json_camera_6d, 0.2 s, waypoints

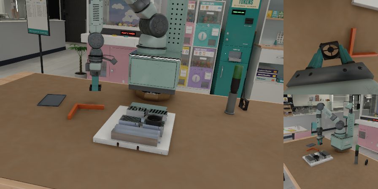R -226 -39 1119, -8 94 33, 14 34 -93, 52. Camera 428, 7 -94 -33
{"arm": {"position": [-0.226, -0.039, 1.119], "rotation": [0.987, 0.024, 0.159, 0.142, 0.342, -0.929], "gripper": 0.052}}

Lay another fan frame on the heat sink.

{"arm": {"position": [-0.200, -0.030, 1.070], "rotation": [0.926, -0.062, 0.372, 0.371, 0.330, -0.868], "gripper": 0.042}}
